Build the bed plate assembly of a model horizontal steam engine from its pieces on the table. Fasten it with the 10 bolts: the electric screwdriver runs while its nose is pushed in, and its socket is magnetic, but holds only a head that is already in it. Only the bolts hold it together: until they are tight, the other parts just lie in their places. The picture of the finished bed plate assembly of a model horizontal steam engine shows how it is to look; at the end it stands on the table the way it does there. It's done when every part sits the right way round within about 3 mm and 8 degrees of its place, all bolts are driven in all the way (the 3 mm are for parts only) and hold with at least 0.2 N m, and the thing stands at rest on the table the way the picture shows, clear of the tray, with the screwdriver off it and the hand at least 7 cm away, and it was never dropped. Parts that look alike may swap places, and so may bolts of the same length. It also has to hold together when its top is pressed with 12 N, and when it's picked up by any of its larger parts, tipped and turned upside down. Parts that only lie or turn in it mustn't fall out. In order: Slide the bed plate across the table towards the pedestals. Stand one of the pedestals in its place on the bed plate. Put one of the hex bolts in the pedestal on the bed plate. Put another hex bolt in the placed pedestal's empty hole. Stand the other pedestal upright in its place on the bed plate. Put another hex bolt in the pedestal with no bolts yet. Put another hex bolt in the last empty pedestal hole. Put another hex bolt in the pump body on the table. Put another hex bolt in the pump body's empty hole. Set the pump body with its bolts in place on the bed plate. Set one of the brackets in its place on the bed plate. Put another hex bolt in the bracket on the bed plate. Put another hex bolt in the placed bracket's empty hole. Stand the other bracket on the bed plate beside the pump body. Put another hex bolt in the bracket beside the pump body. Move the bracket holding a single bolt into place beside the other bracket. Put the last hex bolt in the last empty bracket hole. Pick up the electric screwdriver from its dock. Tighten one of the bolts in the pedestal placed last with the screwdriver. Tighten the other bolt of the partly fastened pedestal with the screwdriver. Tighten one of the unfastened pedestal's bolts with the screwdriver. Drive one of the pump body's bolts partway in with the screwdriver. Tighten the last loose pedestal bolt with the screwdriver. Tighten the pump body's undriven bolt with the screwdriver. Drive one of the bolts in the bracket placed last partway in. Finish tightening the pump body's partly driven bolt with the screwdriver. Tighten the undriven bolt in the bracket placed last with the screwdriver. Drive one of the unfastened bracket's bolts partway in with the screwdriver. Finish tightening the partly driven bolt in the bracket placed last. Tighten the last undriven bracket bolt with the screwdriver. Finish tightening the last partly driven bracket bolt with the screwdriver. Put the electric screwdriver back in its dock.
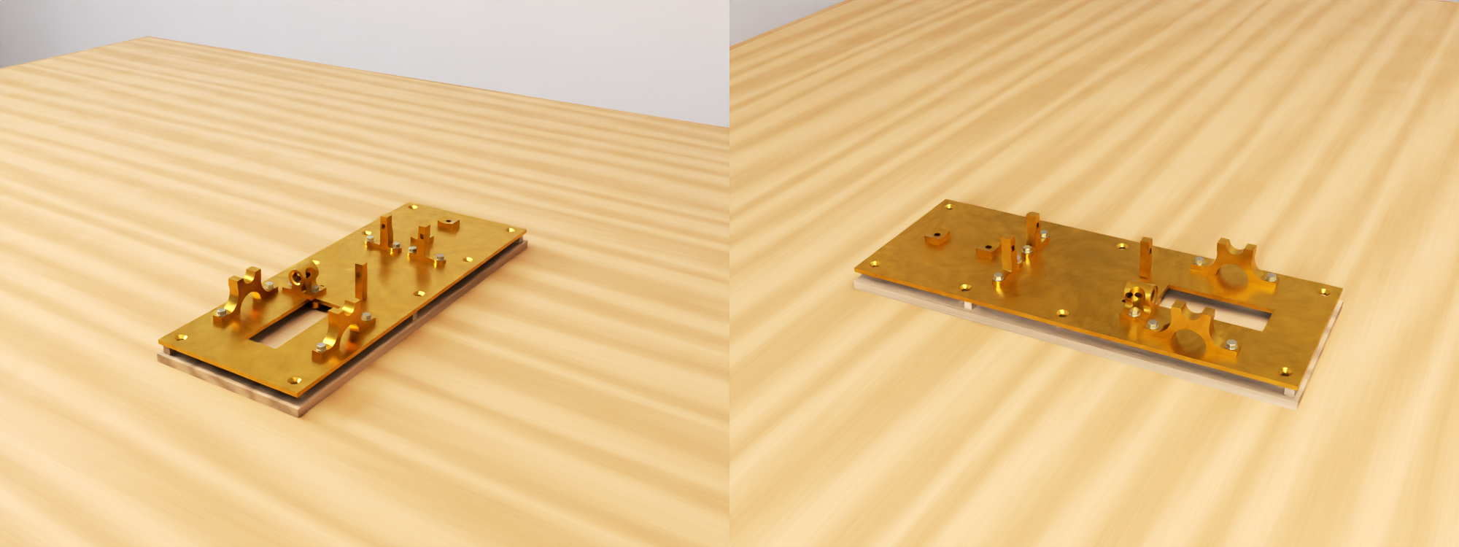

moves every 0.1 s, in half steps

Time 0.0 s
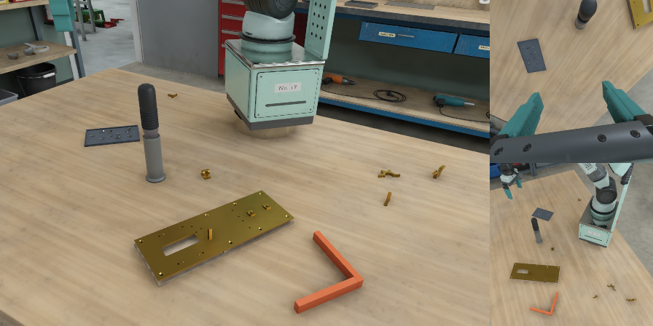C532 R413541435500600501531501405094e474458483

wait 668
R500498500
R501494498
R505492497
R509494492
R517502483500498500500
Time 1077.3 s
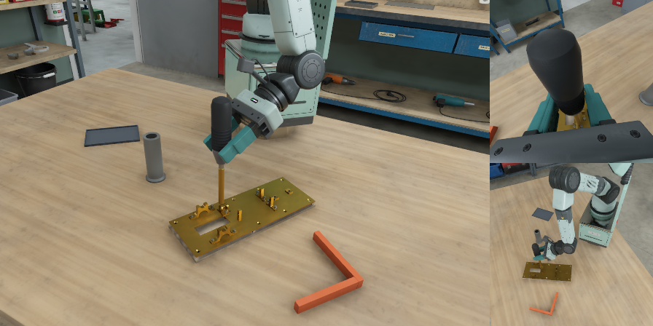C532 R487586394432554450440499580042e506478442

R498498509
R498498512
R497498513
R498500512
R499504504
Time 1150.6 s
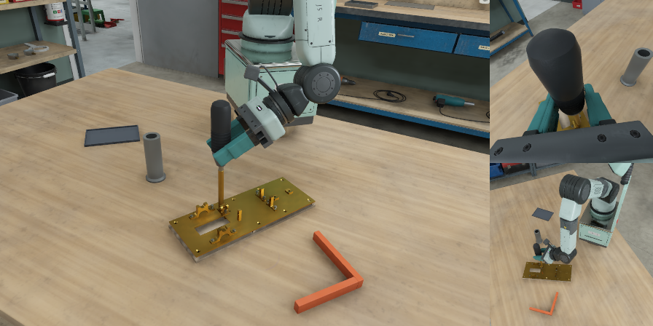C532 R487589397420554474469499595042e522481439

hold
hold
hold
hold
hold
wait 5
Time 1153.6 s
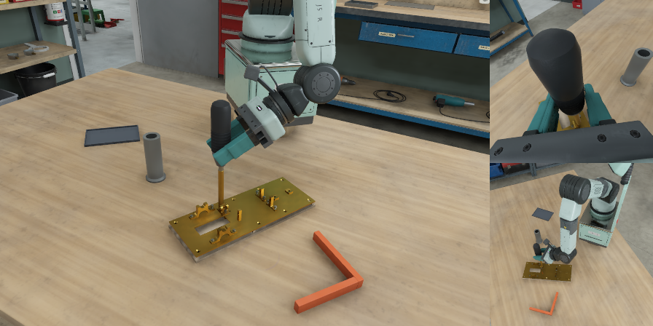C532 R487589397420554474469499595042e522481439

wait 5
R500500500
hold
hold
R500498497
hold
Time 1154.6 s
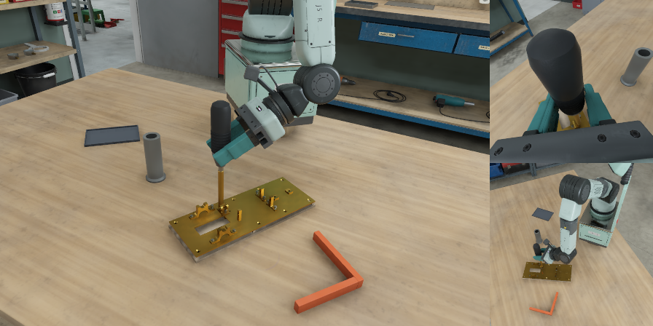C532 R487589397420554474468499595042e522481439

hold
hold
hold
hold
hold
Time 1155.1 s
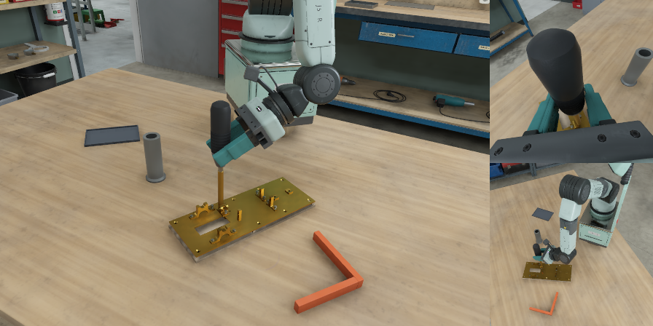C532 R487589397420554474469499595042e521481439

hold
hold
hold
hold
hold
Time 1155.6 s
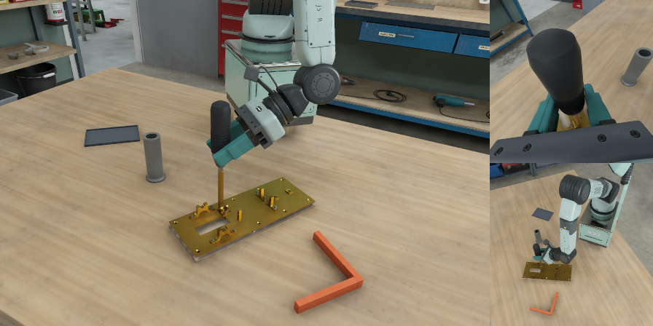C532 R487589397420554474469499595042e521481439

hold
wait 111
R500500500
hold
R500500500
R502500501
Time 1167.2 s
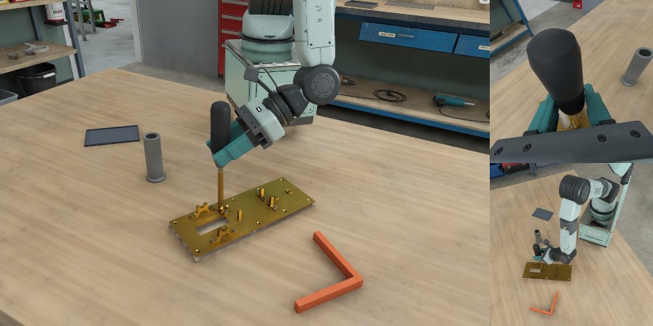C532 R487589397420554474469499595042e521482439

R502502501
hold
R500502500
hold
hold
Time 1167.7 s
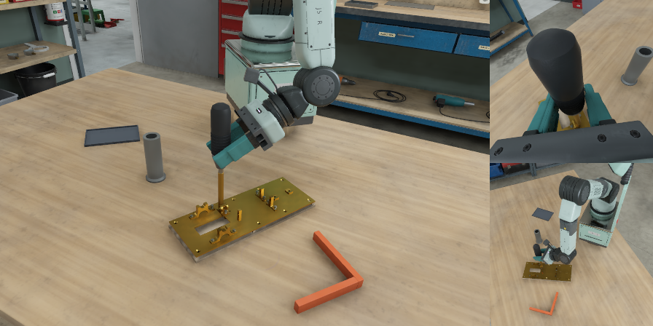C532 R487590397420554474469499595042e522482439

R500500500
hold
hold
hold
hold
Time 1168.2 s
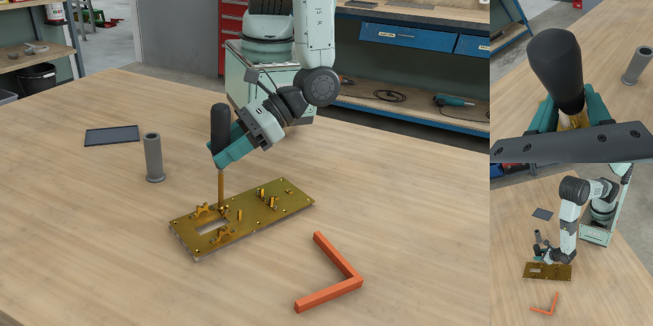C532 R487590397420554474469499595042e522482439

hold
hold
hold
hold
R500502500
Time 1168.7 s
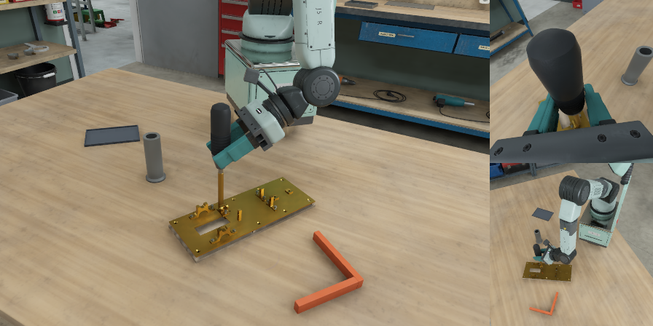C532 R487590397420554474469499595042e522482439

hold
R500506500
hold
R499506502
R499506502
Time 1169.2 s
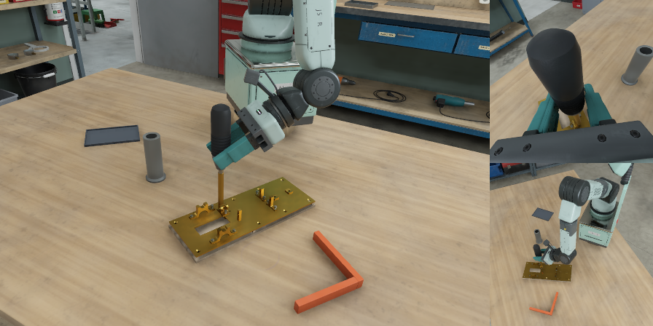C532 R487590397420554474469499595042e522483438

R499508502
hold
hold
hold
hold
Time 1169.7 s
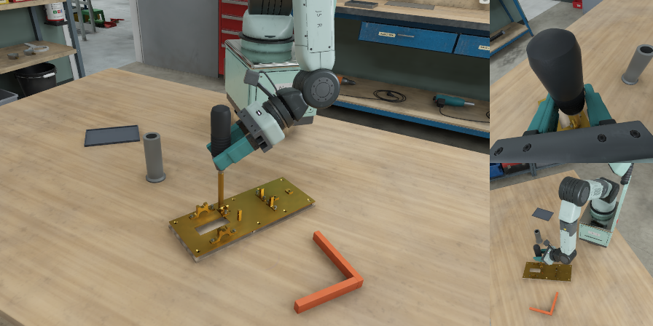C532 R487591397420554474468499595042e522483438

hold
hold
hold
hold
hold
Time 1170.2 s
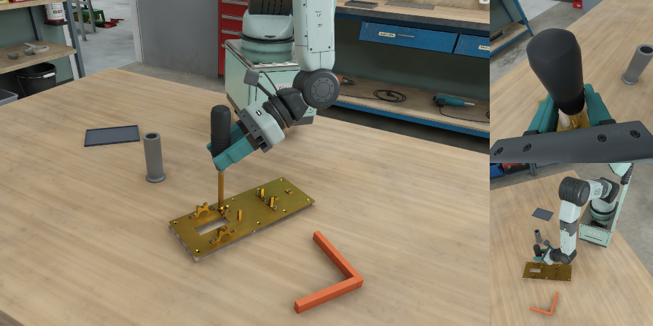C532 R487591397420554474468499595042e522483438

hold
hold
R500500500
R500498500
hold
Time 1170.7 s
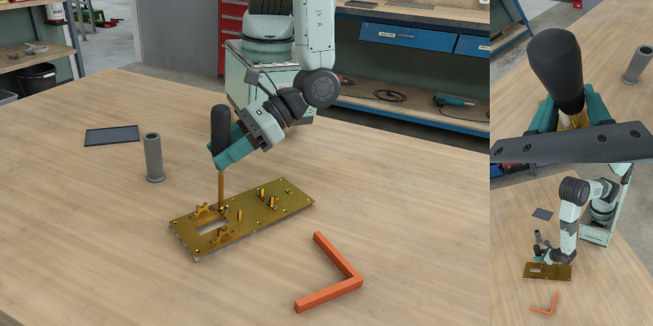C532 R487590397420554474469499595042e522483438

hold
hold
hold
hold
hold
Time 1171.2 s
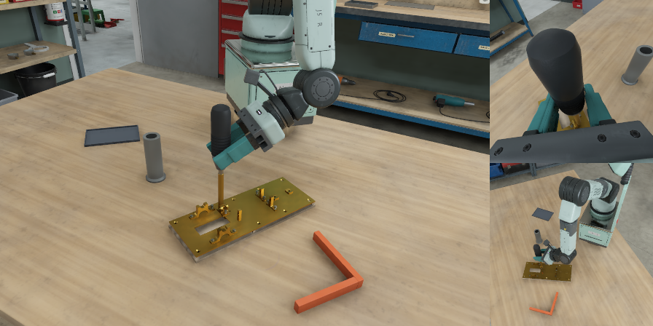C532 R487590397420554474469499595042e522483438

hold
hold
hold
hold
hold
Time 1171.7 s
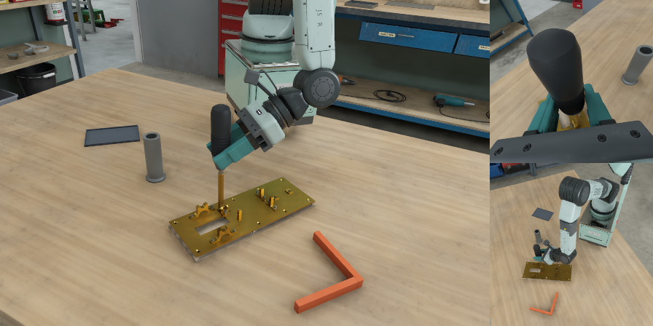C532 R487590397420554474469499595042e522483438

hold
hold
hold
hold
hold
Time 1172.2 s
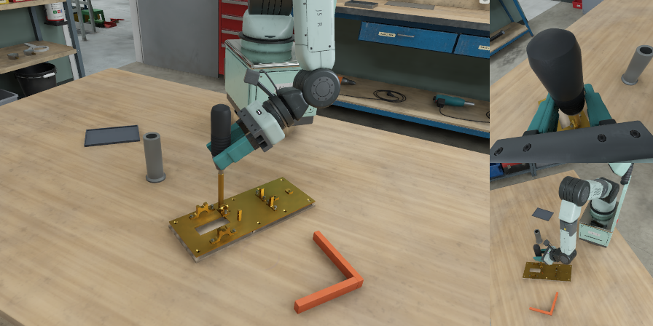C532 R487590397420554474469499595042e522483438

hold
hold
hold
hold
hold
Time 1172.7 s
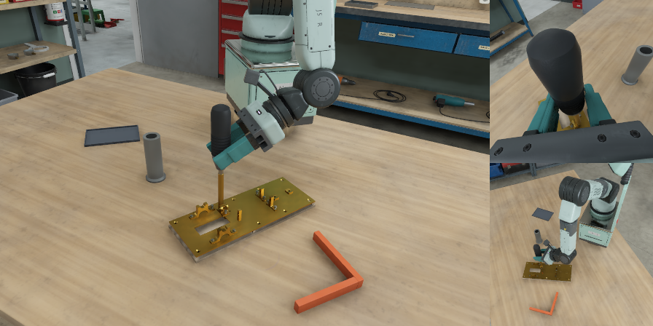C532 R487590397420554474469499595042e522483438

hold
hold
hold
hold
hold
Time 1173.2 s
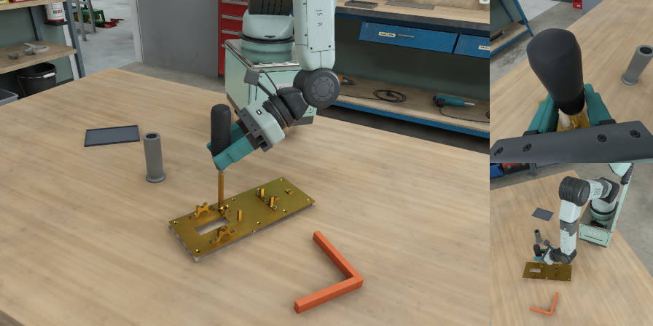C532 R487590397420554474469499595042e522483438

hold
hold
hold
hold
hold
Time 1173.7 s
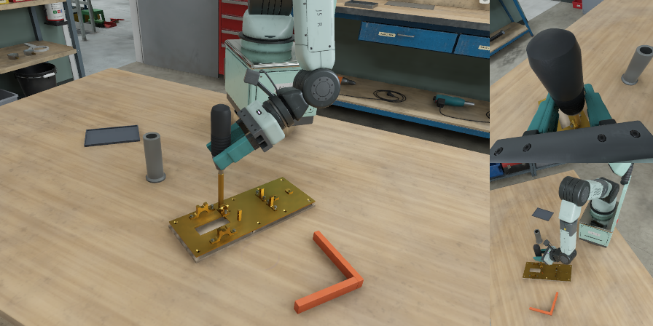C532 R487590397420554474469499595042e522483438

hold
hold
hold
hold
hold
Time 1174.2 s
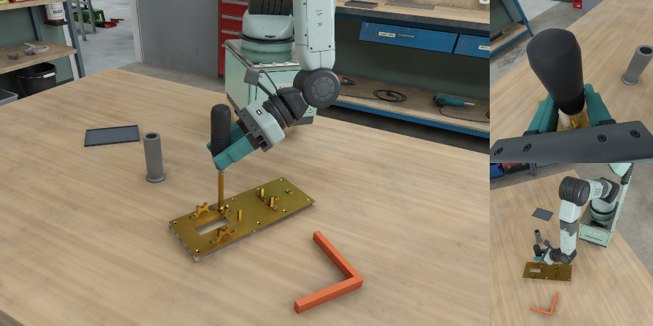C532 R487590397420554474469499595042e522483438

hold
hold
hold
hold
hold
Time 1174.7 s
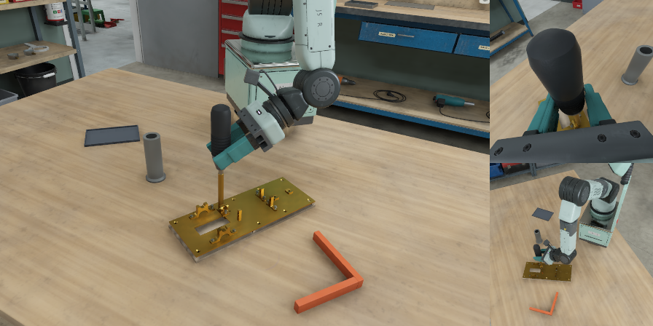C532 R487590397420554474469499595042e522483438

hold
hold
hold
hold
hold
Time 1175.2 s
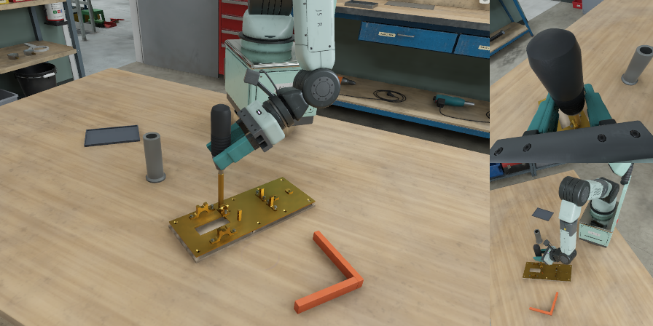C532 R487590397420554474469499595042e522483438

hold
hold
hold
hold
hold
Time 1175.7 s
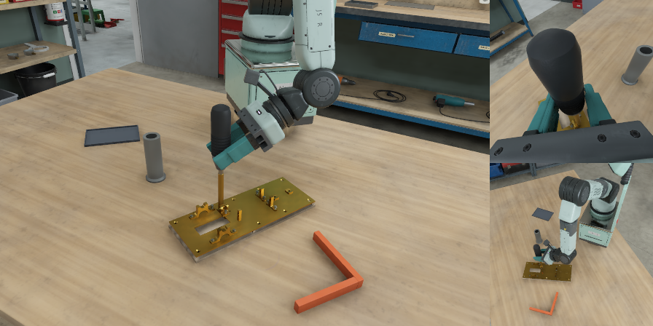C532 R487590397420554474469499595042e522483438

hold
hold
hold
hold
R500498500
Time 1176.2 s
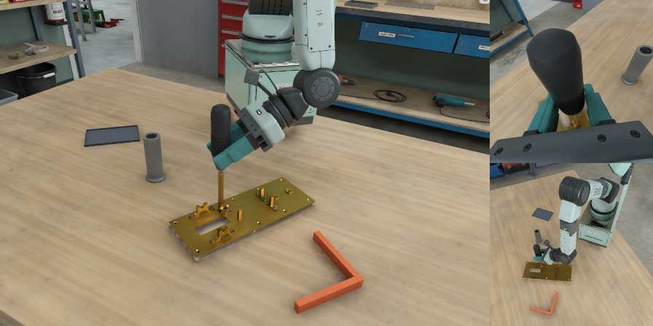C532 R487590397420554474469499595042e522483438

R500492500
R500482500
R498470499
R496468499
R490468497
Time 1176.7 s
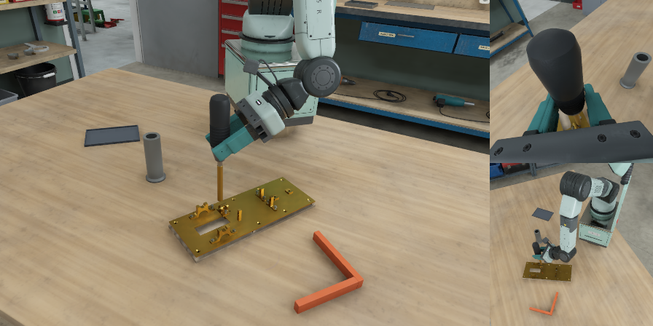C532 R486585397420554474468499595042e521479441

R487476494
R481486492
R482494493
R487498494
R493500496
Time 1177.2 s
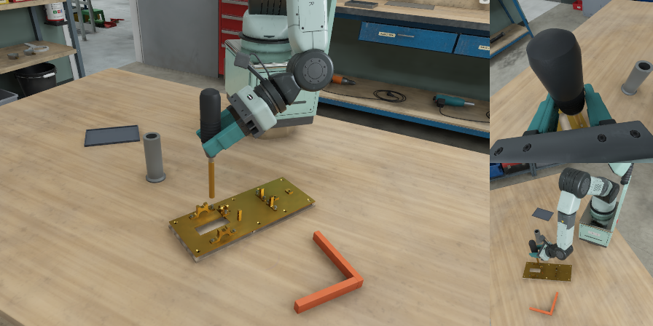C532 R482583395420554474468499595042e519477442

R496504499
R500506500
R502506501
R500506500
R500506500
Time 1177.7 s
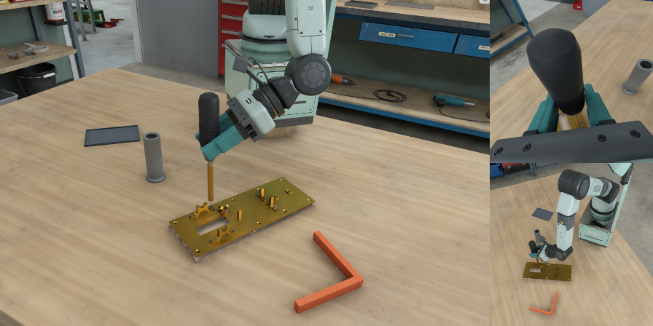C532 R482585395420554474469499595042e519478441

hold
hold
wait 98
R500498503
R502498507
R502498510
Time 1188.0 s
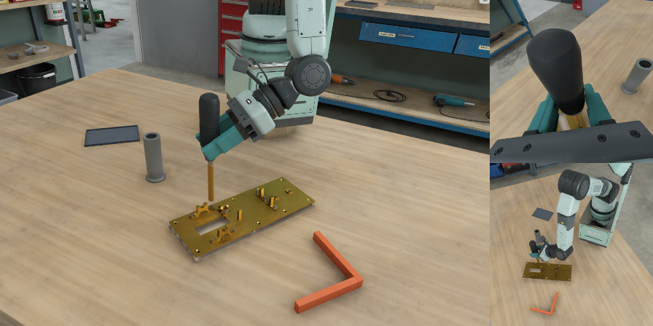C532 R482585396420554474469499595042e519478441

R504500508
R502504504
R502506501
R500508500
R500508500
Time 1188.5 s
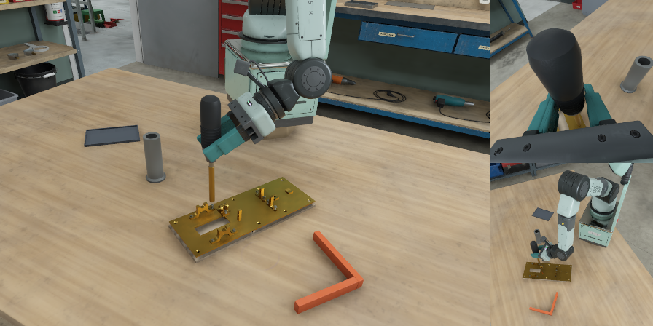C532 R482587397420554474468499595042e519479441

R500508500
R500508500
R500506500
R500504500
R500502500
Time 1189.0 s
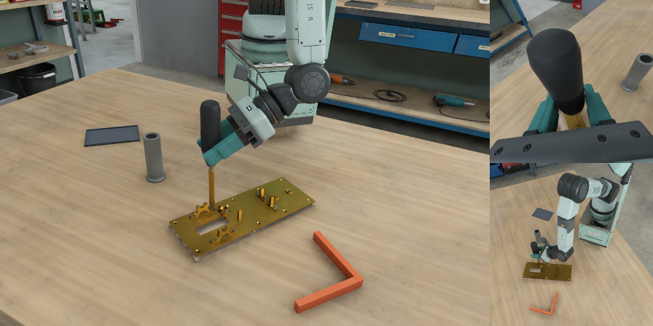C532 R482589397420554474469499595042e519481440

hold
R500502500
R500502500
R500502500
hold
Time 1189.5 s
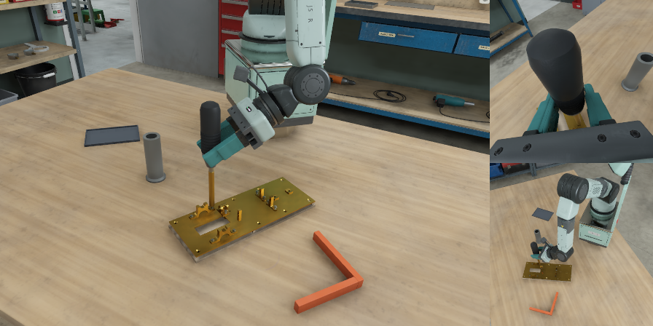C532 R482589397420554474469499595042e519481439

R501502498
hold
R503504500
R502508501
R499506502
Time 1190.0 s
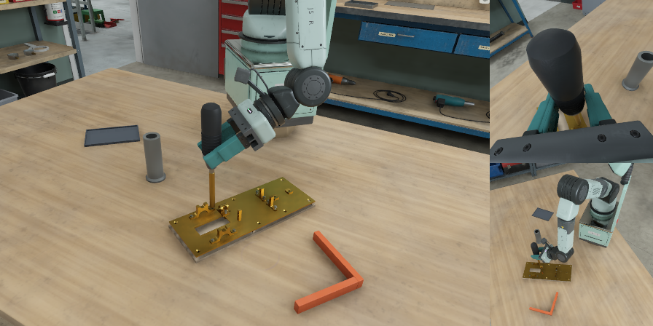C532 R482590396420554474469499595042e519482439

R499506502
hold
hold
hold
hold
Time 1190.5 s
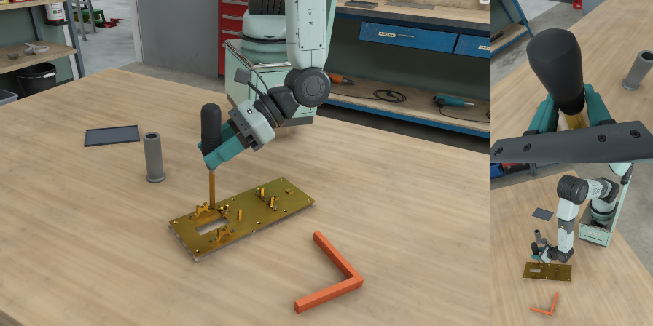C532 R482590396420554474468499595042e519482439

hold
hold
R500506500
hold
hold
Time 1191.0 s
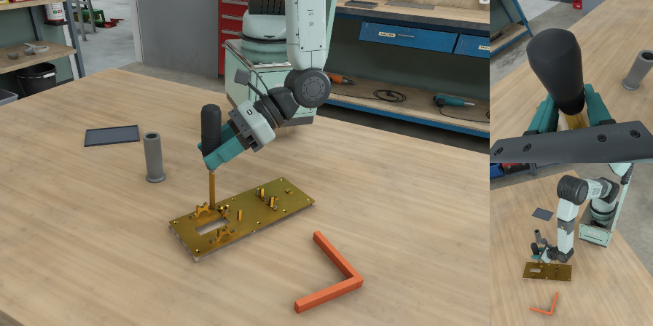C532 R482590396420554474469499595042e519483438

hold
R499504502
R499506502
hold
hold
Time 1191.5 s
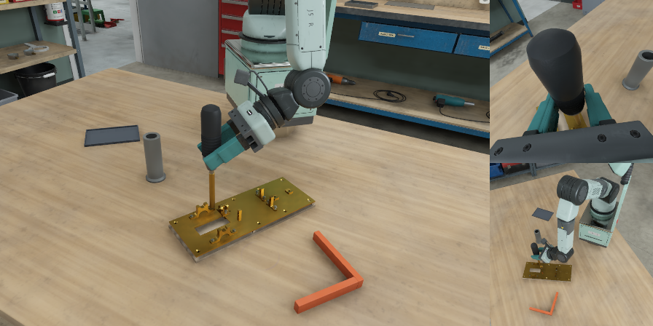C532 R482591396420554474468499595042e519483438

R499506502
hold
hold
hold
hold
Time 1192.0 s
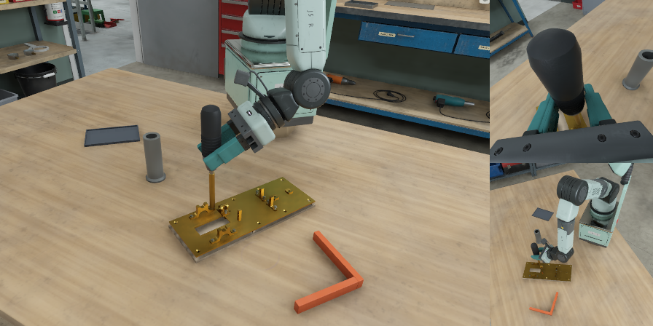C532 R482591396420554474468499595042e519483438

R500506500
hold
hold
hold
hold
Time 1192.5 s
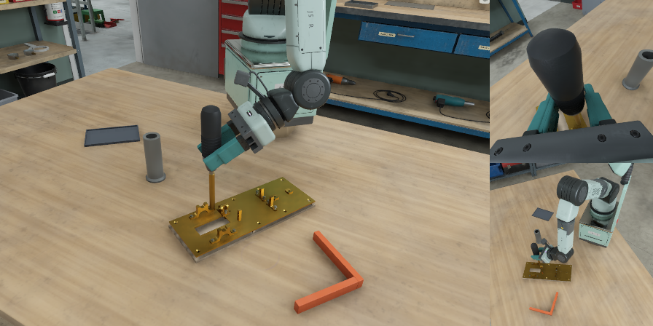C532 R482591396420554474469499595042e519483438

hold
R499506502
hold
hold
hold
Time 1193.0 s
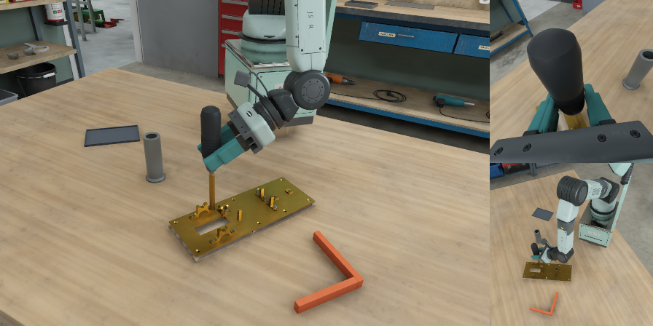C532 R482591396420554474468499595042e519483438

hold
hold
R500506500
hold
hold
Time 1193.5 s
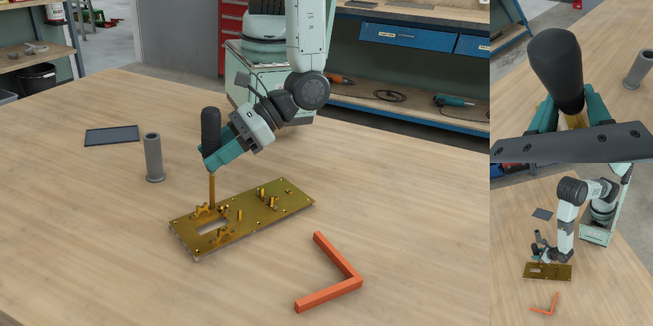C532 R482592396420554474469499595042e520484438

hold
hold
hold
hold
hold
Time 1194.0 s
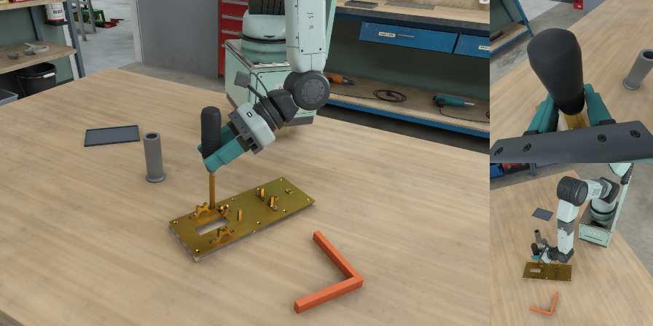C532 R482592396420554474468499595042e520483438

R499506502
hold
hold
hold
hold
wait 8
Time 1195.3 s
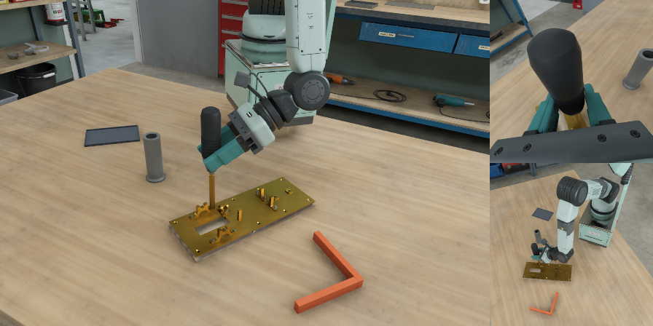C532 R482592396420554474468499595042e520484438

hold
hold
hold
hold
hold
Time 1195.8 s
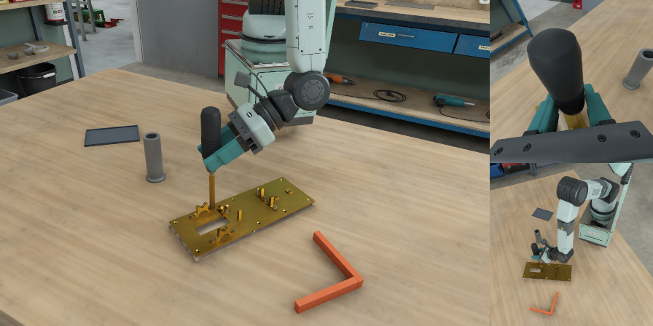C532 R482592396420554474468499595042e520484438

hold
hold
hold
hold
hold
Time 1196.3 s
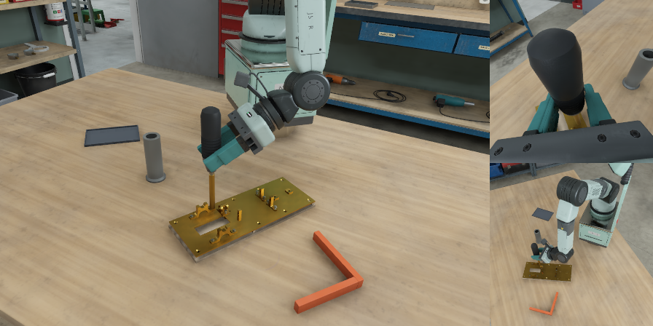C532 R482592396420554474468499595042e520484438

hold
hold
hold
hold
hold
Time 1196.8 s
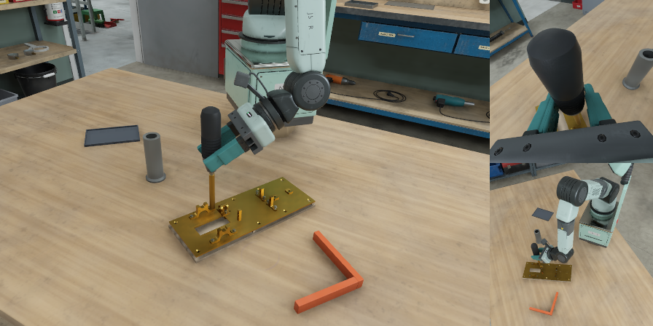C532 R482592396420554474468499595042e520484438

hold
hold
hold
hold
hold
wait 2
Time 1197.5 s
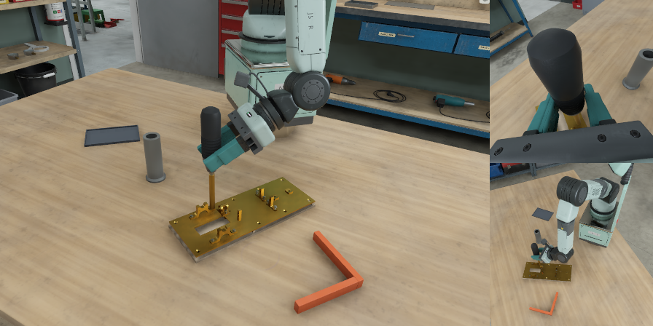C532 R482592396420554474468499595042e520484438

hold
hold
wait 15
R500498500
R500490500
R500480500
